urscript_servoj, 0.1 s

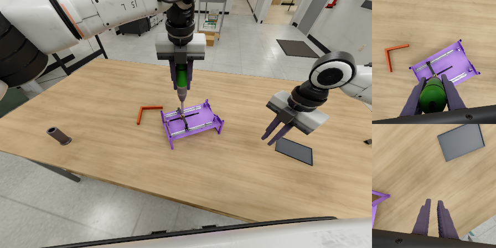R joints 71 73 -68 119 88 -96 111, 381 -329 148, 0 2 -100, -91 -42 -1, 16. L joints 105 1 -90 62 -87 91 -124, 561 -28 271, 21 -1 -98, -8 -100 -1, 36. Torso joints 335. Base. Head -5 50. Camera 147 -7 540, 64 -6 -76, -9 -100 0
servoj([1.2476, 1.2669, -1.1785, 2.0838, 1.5366, -1.6773, 1.9357]) # right
rq_move(223) # right
servoj([1.8365, 0.0201, -1.5702, 1.0845, -1.5193, 1.5858, -2.1579]) # left
rq_move(183) # left
set_torso([0.335])
set_base([0.000, 0.000, 0.0000])
set_head([-0.0878, 0.8669])

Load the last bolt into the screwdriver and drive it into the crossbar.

servoj([1.2518, 1.2633, -1.1804, 2.0907, 1.5274, -1.6899, 1.9304]) # right
servoj([1.8387, 0.0202, -1.5685, 1.0849, -1.5180, 1.5882, -2.1578]) # left
rq_move(255) # left
set_base([0.000, 0.000, -0.0001])
